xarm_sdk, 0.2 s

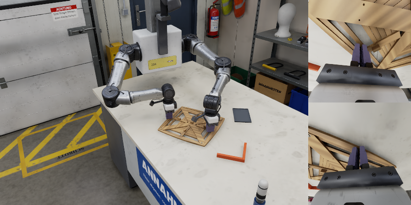R 434 -100 28, 0 1 -100, -98 22 0, 6. L 650 59 27, 0 0 -100, -98 19 0, 5. Base. Camera 1651 -568 896, -82 26 -51, 33 94 -6
right.set_servo_cartesian([433.8, -100.5, 27.6, 179.7, 0.3, -102.5])
right.set_gripper_position(58)
left.set_servo_cartesian([649.9, 59.0, 27.4, -179.8, 0.1, -100.8])
left.set_gripper_position(45)
base.move(0.0, 0.0, 0.0)

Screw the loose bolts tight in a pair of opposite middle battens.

right.set_servo_cartesian([434.1, -100.7, 27.5, 179.7, 0.3, -102.3])
right.set_gripper_position(91)
left.set_servo_cartesian([649.8, 59.4, 27.4, -179.8, 0.2, -102.0])
left.set_gripper_position(54)
